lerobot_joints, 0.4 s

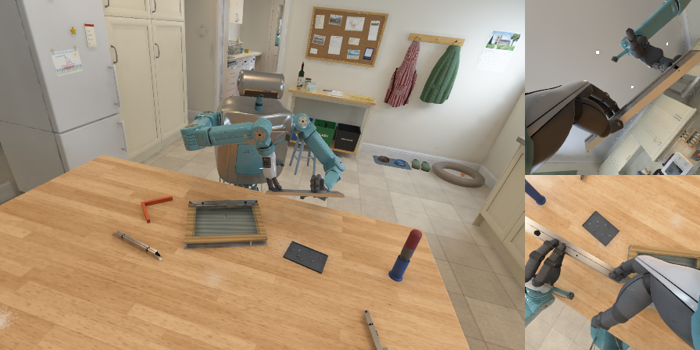R joints 112 20 -76 81 103 -91 104, 536 6 982, -47 62 -63, 60 -29 -74, 83, tips 15 -1 124, 24 95 126, 7 100 126. L joints 48 42 -50 101 -121 -37 155, 629 124 956, 88 -48 3, 12 17 -98, 8, tips 15 -36 124, 24 -60 125, 7 -60 125. Torso joints 159. Base. Camera 1419 -347 1501, -83 27 -48, 25 96 10
{"right_j1.pos": 112.2, "right_j2.pos": 19.9, "right_j3.pos": -75.7, "right_j4.pos": 81.2, "right_j5.pos": 102.8, "right_j6.pos": -91.2, "right_j7.pos": 104.0, "right_grip.pos": 87, "right_thumb_x.pos": 14.7, "right_thumb_y.pos": -0.9, "right_thumb_z.pos": 124.5, "right_index_x.pos": 24.0, "right_index_y.pos": 94.7, "right_index_z.pos": 125.8, "right_middle_x.pos": 6.6, "right_middle_y.pos": 99.8, "right_middle_z.pos": 125.5, "left_j1.pos": 48.2, "left_j2.pos": 41.9, "left_j3.pos": -50.5, "left_j4.pos": 100.8, "left_j5.pos": -121.4, "left_j6.pos": -36.7, "left_j7.pos": 155.3, "left_grip.pos": 9, "left_thumb_x.pos": 15.1, "left_thumb_y.pos": -36.3, "left_thumb_z.pos": 124.0, "left_index_x.pos": 23.6, "left_index_y.pos": -59.5, "left_index_z.pos": 125.0, "left_middle_x.pos": 6.6, "left_middle_y.pos": -59.8, "left_middle_z.pos": 124.8, "t1.pos": 159.5, "forward.pos": 0.0, "left.pos": 0.0, "turn_left.pos": 0.0}

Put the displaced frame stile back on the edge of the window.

{"right_j1.pos": 111.5, "right_j2.pos": 21.2, "right_j3.pos": -75.1, "right_j4.pos": 83.0, "right_j5.pos": 102.4, "right_j6.pos": -89.8, "right_j7.pos": 103.7, "right_grip.pos": 87, "right_thumb_x.pos": 14.8, "right_thumb_y.pos": -0.9, "right_thumb_z.pos": 124.5, "right_index_x.pos": 23.5, "right_index_y.pos": 94.1, "right_index_z.pos": 125.4, "right_middle_x.pos": 6.6, "right_middle_y.pos": 100.7, "right_middle_z.pos": 125.6, "left_j1.pos": 48.2, "left_j2.pos": 41.9, "left_j3.pos": -50.5, "left_j4.pos": 100.8, "left_j5.pos": -121.4, "left_j6.pos": -36.7, "left_j7.pos": 155.3, "left_grip.pos": 0, "left_thumb_x.pos": 17.2, "left_thumb_y.pos": -55.2, "left_thumb_z.pos": 116.4, "left_index_x.pos": 21.8, "left_index_y.pos": -48.9, "left_index_z.pos": 121.3, "left_middle_x.pos": 5.8, "left_middle_y.pos": -49.9, "left_middle_z.pos": 120.6, "t1.pos": 159.5, "forward.pos": 0.0, "left.pos": 0.0, "turn_left.pos": 0.0}
